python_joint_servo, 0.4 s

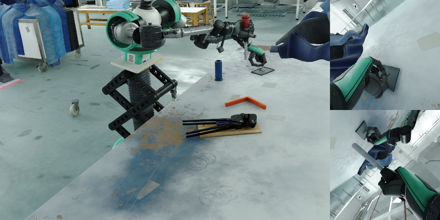R joints 108 32 -97 92 50 -8 -49, 677 67 284, 95 29 -9, -30 94 -17, 0, tips 36 65 102, 19 34 74, 6 33 74, -9 29 71, -21 27 70. L joints 45 36 -29 98 19 -83 49, 617 265 33, 3 -2 -100, -93 -37 -2, 0, tips 18 -41 105, 20 -55 107, 7 -45 63, -10 -43 56, -22 -42 51. Torso joints 179. Base. Camera 1188 -1606 720, -49 75 -43, 86 51 -9
right.servo_j([1.890, 0.562, -1.698, 1.612, 0.873, -0.137, -0.853])
right.gripper.move(0.000)
right.move_thumb(0.036, 0.065, 0.102)
right.move_index(0.019, 0.034, 0.074)
right.move_middle(0.006, 0.033, 0.074)
right.move_ring(-0.009, 0.029, 0.071)
right.move_little(-0.021, 0.027, 0.070)
left.servo_j([0.780, 0.635, -0.509, 1.713, 0.333, -1.443, 0.862])
left.gripper.move(0.000)
left.move_thumb(0.018, -0.041, 0.105)
left.move_index(0.020, -0.055, 0.107)
left.move_middle(0.007, -0.045, 0.063)
left.move_ring(-0.010, -0.043, 0.056)
left.move_little(-0.022, -0.042, 0.051)
torso.move(0.179)
base.move(0.000, 0.000, 0.000)

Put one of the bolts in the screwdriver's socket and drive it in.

right.servo_j([1.834, 0.558, -1.620, 1.592, 0.863, -0.232, -0.785])
right.move_thumb(0.033, 0.074, 0.096)
right.move_index(0.020, 0.044, 0.051)
right.move_middle(0.005, 0.041, 0.051)
right.move_ring(-0.010, 0.040, 0.047)
right.move_little(-0.024, 0.040, 0.046)
left.servo_j([0.741, 0.595, -0.400, 1.726, 0.489, -1.411, 0.898])
left.move_thumb(0.020, -0.057, 0.095)
left.move_index(0.023, -0.037, 0.094)
left.move_middle(0.007, -0.044, 0.063)
left.move_little(-0.021, -0.041, 0.051)
